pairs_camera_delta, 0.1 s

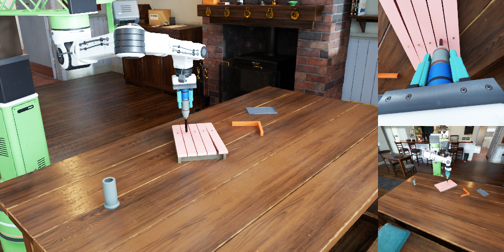R -16 -90 1496, 4 93 36, -99 8 -9, 35. Base. Camera 625, -3 -93 -36

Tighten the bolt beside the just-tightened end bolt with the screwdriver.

position x=-2 y=+6 z=+3 rotation rx=+0.4 ry=-0.3 rz=+0.6 grip=-35 | base forward=+0 left=+0 turn_left=+0.0
